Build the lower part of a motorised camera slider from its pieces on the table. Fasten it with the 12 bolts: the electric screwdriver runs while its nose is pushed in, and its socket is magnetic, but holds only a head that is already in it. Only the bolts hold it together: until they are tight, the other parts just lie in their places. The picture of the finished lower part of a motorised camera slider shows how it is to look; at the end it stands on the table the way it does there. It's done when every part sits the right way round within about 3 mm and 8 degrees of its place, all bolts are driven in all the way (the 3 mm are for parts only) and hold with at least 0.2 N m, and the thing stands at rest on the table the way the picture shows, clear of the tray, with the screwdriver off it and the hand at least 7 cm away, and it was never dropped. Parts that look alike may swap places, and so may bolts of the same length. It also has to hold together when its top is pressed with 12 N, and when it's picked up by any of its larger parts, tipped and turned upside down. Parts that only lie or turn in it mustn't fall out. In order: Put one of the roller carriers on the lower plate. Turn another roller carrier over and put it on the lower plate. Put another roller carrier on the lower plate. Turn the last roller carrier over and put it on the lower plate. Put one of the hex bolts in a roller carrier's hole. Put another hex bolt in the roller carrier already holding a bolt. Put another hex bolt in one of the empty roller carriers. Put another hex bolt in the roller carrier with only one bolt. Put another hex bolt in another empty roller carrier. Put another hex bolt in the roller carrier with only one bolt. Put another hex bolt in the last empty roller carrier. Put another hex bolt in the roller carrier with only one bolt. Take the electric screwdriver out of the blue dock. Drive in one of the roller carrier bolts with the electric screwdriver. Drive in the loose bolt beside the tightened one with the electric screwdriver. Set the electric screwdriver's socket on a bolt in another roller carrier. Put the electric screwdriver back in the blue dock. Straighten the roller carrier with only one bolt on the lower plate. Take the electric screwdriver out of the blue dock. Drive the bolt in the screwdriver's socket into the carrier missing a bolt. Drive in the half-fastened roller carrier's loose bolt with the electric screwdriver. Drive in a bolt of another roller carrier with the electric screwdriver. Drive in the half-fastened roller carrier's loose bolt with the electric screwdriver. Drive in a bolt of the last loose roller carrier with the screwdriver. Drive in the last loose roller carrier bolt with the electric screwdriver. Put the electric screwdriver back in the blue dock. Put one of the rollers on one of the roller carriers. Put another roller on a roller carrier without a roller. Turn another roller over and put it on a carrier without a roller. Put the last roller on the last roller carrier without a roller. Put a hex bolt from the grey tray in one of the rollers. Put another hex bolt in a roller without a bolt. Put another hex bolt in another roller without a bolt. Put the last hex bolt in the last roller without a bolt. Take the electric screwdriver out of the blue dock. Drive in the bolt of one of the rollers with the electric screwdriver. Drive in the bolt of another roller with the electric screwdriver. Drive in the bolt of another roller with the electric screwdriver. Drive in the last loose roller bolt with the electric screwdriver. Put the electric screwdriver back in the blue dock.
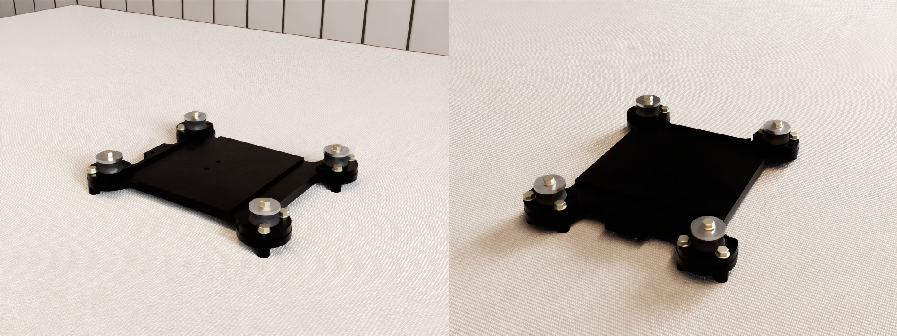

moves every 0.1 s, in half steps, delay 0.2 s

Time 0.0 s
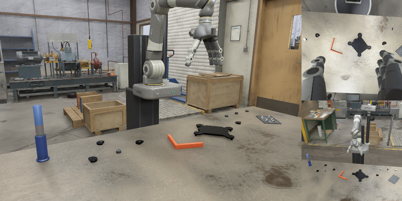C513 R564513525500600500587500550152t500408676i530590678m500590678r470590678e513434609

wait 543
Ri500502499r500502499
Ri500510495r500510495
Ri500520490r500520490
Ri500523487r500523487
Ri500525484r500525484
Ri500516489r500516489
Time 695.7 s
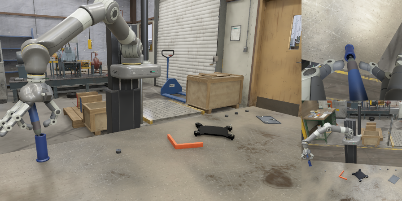C513 R391573454495600496431494427038t500468658i530624657m500529660r470625657e448455524

hold
hold
hold
hold
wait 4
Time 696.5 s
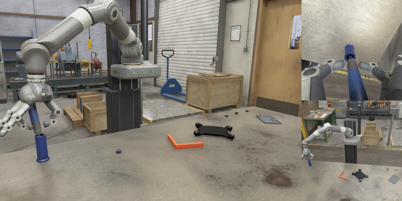C513 R391573454495600496431494427038t500468658i530624657m500529660r470625657e448455524

hold
hold
hold
hold
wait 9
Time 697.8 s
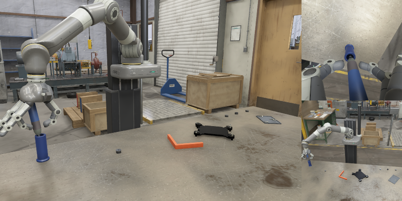C513 R391573454495600496431494427038t500468658i530624657m500529660r470625657e448455524

hold
hold
hold
hold
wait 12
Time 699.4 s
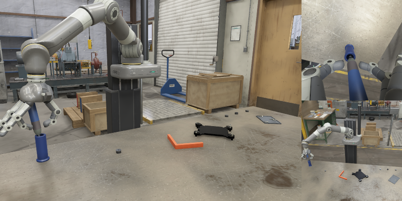C513 R391573454495600496431494427038t500468658i530624657m500529660r470625657e448455524

hold
hold
hold
hold
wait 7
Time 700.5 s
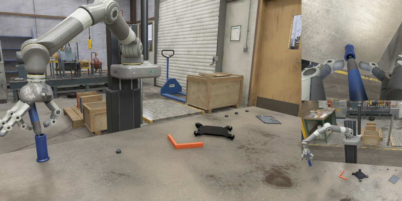C513 R391573454495600496431494427038t500468658i530624657m500529660r470625657e448455524

hold
hold
hold
hold
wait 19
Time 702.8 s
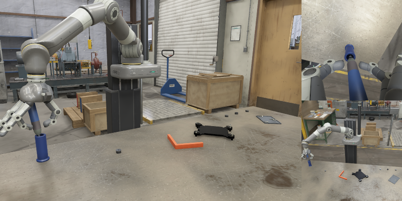C513 R391573454495600496431494427038t500468658i530624657m500529660r470625657e448455524

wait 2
R500500500499500498500t500499500m500501500
R497500500499500496500
R496500501501500492500
R497500503499500490500
R494502502499500490500
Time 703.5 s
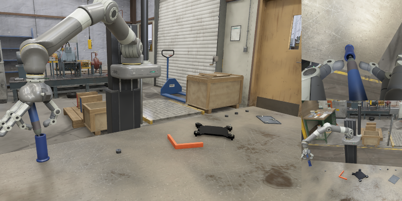C513 R391573453497600496431495427039t500468658i530624657m500530660r470625657e447455525

R497502503499500490500
R496502501499500490500
R496500501499500490500
R495500504499500490500
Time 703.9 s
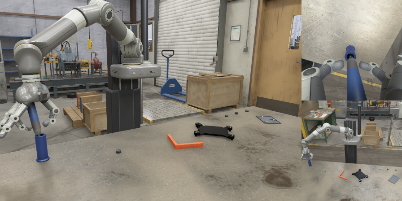C513 R390573454505600496431501427039t500467658i530624657m500530660r470625657e440457525

R496500501498500491500
R496502501499500490500
R497502503499500490500
R497502503499500493500
